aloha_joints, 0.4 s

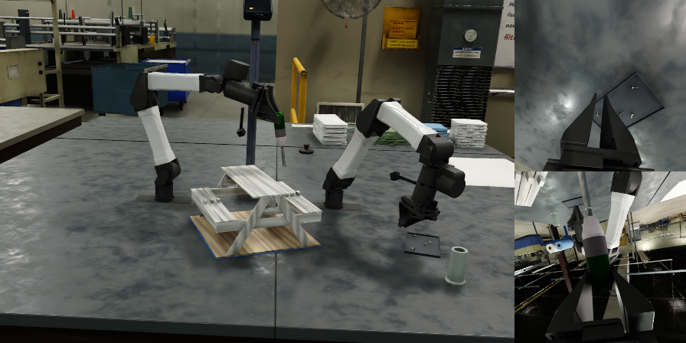R joints 79 -19 108 16 94 2, 144 94 312, 24 93 -26, -97 26 2, 35. L joints -32 33 79 76 81 -15, 354 469 58, -3 -20 -98, -31 93 -18, 14. Camera 1751 82 589, -96 -3 -27, -4 100 3
[-0.566, 0.571, 1.372, 1.332, 1.415, -0.260, 0.18, 1.386, -0.332, 1.891, 0.273, 1.640, 0.038, 0.47]

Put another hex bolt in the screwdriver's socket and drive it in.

[-0.635, 0.712, 1.193, 1.274, 1.533, -0.185, 0.18, 1.386, -0.332, 1.891, 0.273, 1.640, 0.038, 0.34]
